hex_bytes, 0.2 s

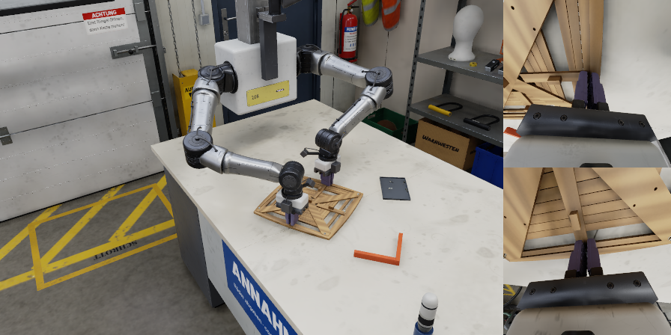R 84 869 1121, 0 100 0, 84 0 -55, 6. L 235 866 1343, 0 100 0, 73 0 68, 5. Base. Camera 896, -3 51 86, 100 6 0

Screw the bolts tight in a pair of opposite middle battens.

800800800805803D81EFA7FF8008007FA80ED6EEF8800800800
